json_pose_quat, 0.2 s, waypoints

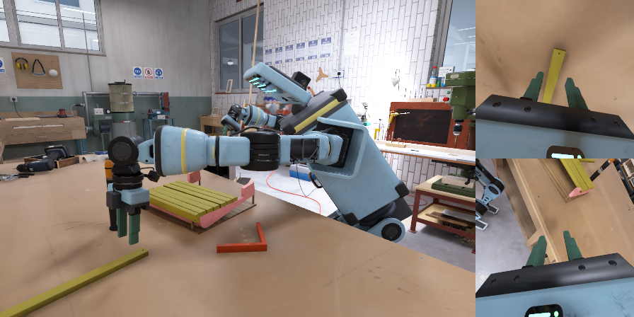R 505 -319 948, 12 78 -61, 69 37 62, 34. L 627 575 830, 6 9 -99, -82 57 0, 44. Base. Camera 302 1145 1153, 10 -97 -22, -100 -10 0
{"right": {"position": [0.505, -0.319, 0.948], "rotation": [0.115, -0.364, -0.820, -0.426], "gripper": 0.034}, "left": {"position": [0.627, 0.575, 0.830], "rotation": [0.045, -0.465, 0.884, 0.026], "gripper": 0.044}, "base": [0.000, 0.000, 0.000]}

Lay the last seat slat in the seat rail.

{"left": {"position": [0.633, 0.584, 0.827], "rotation": [0.054, -0.465, 0.883, 0.028]}}
